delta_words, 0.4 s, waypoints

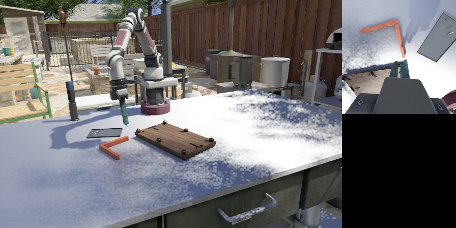R -197 351 995, 9 100 -1, -41 5 91, 6. Camera 444, -1 31 95, 100 3 0

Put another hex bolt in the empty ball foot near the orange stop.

R right 80 near 36 tipnear 10 ccw 18 tipleft 21 close 6
